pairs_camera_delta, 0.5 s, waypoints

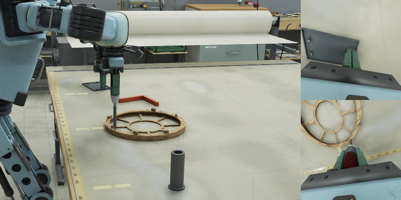R -125 -38 1721, -2 96 27, 17 27 -95, 32. L -233 -67 2390, -2 96 28, 50 25 -83, 2. Base. Camera 620, 2 -96 -28

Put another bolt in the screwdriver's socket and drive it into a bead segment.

R: position x=+1 y=-3 z=-1 rotation rx=+0.0 ry=+0.0 rz=+0.1 grip=-32 | L: position x=-1 y=+2 z=+1 rotation rx=+0.3 ry=-0.1 rz=+0.3 grip=-1
